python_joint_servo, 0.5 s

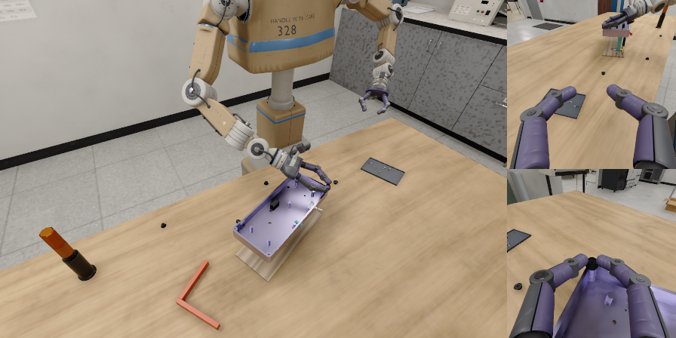R joints 24 35 -42 73 -16 7 125, 546 -200 157, 72 60 -33, 64 -76 2, 10, tips 0 -13 146, 0 14 147. L joints 11 69 -66 109 11 17 132, 338 221 190, 55 -78 -31, -82 -57 0, 39, tips 0 28 146, 0 -28 147. Torso joints 606. Base. Camera 911 -650 717, -65 35 -68, 49 87 -2
right.servo_j([0.419, 0.605, -0.727, 1.281, -0.276, 0.130, 2.188])
right.gripper.move(0.010)
right.move_thumb(0.000, -0.013, 0.146)
right.move_index(0.000, 0.014, 0.147)
left.servo_j([0.190, 1.212, -1.159, 1.911, 0.187, 0.291, 2.309])
left.gripper.move(0.039)
left.move_thumb(0.000, 0.028, 0.146)
left.move_index(0.000, -0.028, 0.147)
torso.move(0.606)
base.move(0.000, 0.000, 0.000)

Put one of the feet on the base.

right.servo_j([0.420, 0.597, -0.730, 1.260, -0.273, 0.142, 2.180])
right.gripper.move(0.017)
right.move_thumb(0.000, -0.017, 0.146)
right.move_index(0.000, 0.019, 0.147)
left.move_index(0.000, -0.027, 0.147)
